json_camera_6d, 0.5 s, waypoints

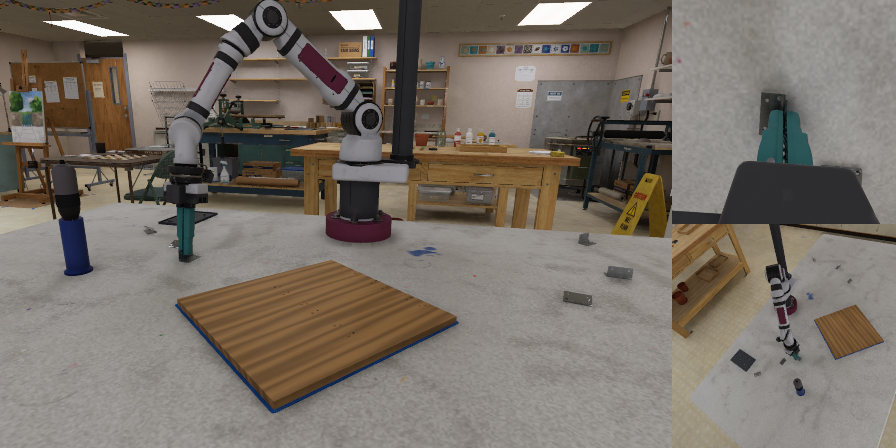R -316 52 857, -6 99 13, -95 -10 30, 1. Camera 295, 2 -97 -26
{"arm": {"position": [-0.316, 0.052, 0.857], "rotation": [-0.309, 0.111, -0.945, -0.949, -0.095, 0.299], "gripper": 0.001}}

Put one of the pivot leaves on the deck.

{"arm": {"position": [-0.315, 0.044, 0.854], "rotation": [-0.309, 0.110, -0.945, -0.949, -0.096, 0.299], "gripper": 0.005}}
